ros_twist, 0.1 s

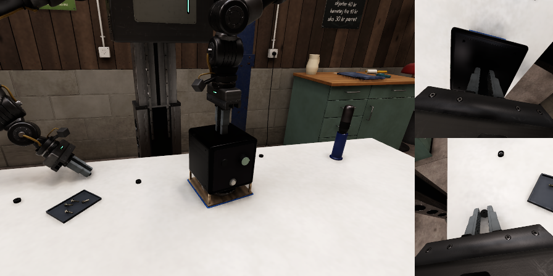R 215 -321 16, 14 69 -70, 98 -20 0, 17. L 447 62 201, 0 0 -100, -100 -3 0, 18. Base. Camera 1010 -241 447, -83 38 -40, 41 91 2

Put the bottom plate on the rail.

right_twist: {linear: {x: 0.000, y: 0.000, z: 0.000}, angular: {x: 0.00, y: 0.00, z: 0.00}}
right_gripper: {position: 0.000}
left_twist: {linear: {x: 0.000, y: 0.000, z: 0.000}, angular: {x: 0.00, y: 0.00, z: 0.00}}
left_gripper: {position: 0.031}
cmd_vel: {linear: {x: 0.000, y: 0.000}, angular: {z: 0.00}}
